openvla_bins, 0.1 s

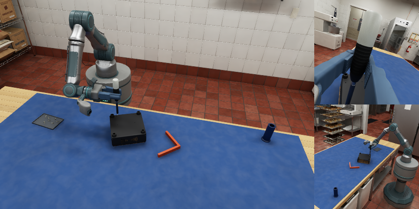R -200 -43 1172, 99 12 -8, -13 58 -80, 26. Base. Camera 884, 3 -81 -59

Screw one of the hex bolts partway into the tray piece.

127 129 128 128 128 128 0 128 128 128
